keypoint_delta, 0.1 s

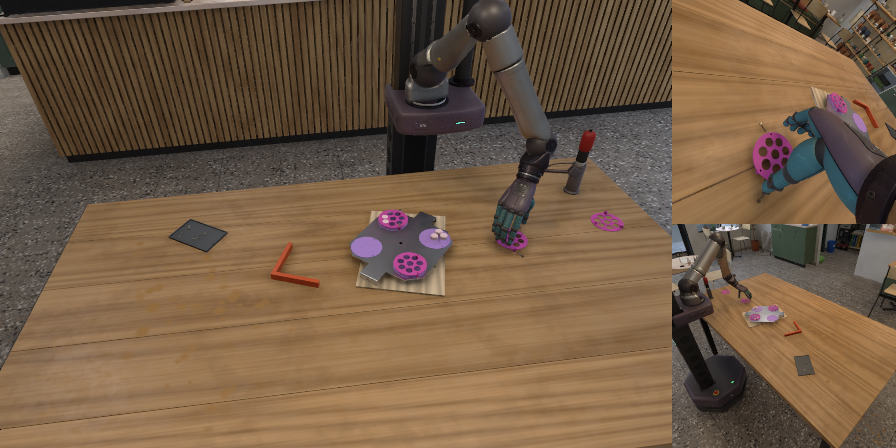R 457 832 985, 2 100 -3, -64 -1 -77, 94, tips 15 -8 124, 21 101 125, 4 101 126, -13 102 122, -27 99 105. Base. Camera 877, -3 62 78, 100 4 0

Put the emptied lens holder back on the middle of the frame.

R500503500503500503497499496t500500500i500500500m500500500r500499499l499502499 B500500500
